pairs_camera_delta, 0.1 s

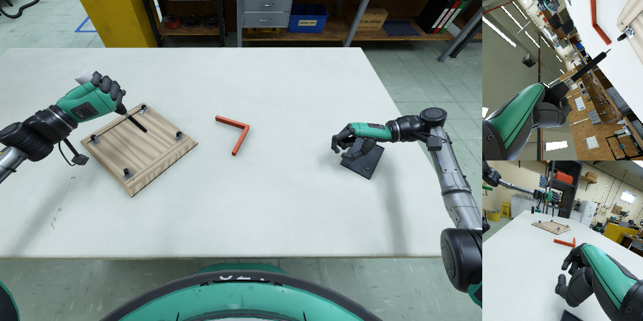R 281 -15 596, -51 66 55, -81 -58 -7, 2, tips 17 35 106, 19 59 108, 7 43 75, -10 41 66, -21 39 60. L -324 -197 520, -2 -81 58, -99 10 11, 0, tips 35 -64 102, 20 -38 67, 5 -36 67, -9 -33 63, -22 -31 61. Base. Head 0 52. Camera 562, 0 -54 -84

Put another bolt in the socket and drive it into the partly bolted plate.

R: position x=+14 y=+3 z=+5 rotation rx=+3.9 ry=-1.9 rz=-7.4 grip=+1 thumb thumb_x=+0 thumb_y=+0 thumb_z=+0 index index_x=+0 index_y=+0 index_z=+0 middle middle_x=+0 middle_y=+0 middle_z=+0 ring ring_x=+0 ring_y=+0 ring_z=+0 little little_x=+0 little_y=+0 little_z=+0 | L: position x=-49 y=-5 z=+8 rotation rx=-1.5 ry=-4.6 rz=-0.6 thumb thumb_x=+0 thumb_y=-2 thumb_z=+0 index index_x=+0 index_y=-8 index_z=-11 middle middle_x=+0 middle_y=-8 middle_z=-7 ring ring_x=-1 ring_y=-9 ring_z=-7 little little_x=+0 little_y=-8 little_z=-11 | base forward=+0 left=+0 turn_left=+0.0 | head pan=+0.1 tilt=+0.0
